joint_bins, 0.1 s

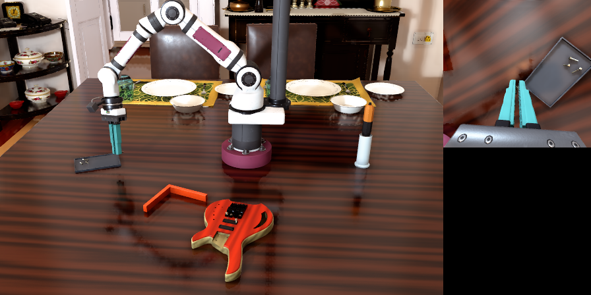R joints 85 43 96 5 52 105, 95 -419 825, 22 5 -97, -58 -79 -18, 6. Camera 1430 4 1467, -90 -6 -42, -6 100 -1

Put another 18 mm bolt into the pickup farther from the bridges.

126 126 135 141 129 110 11
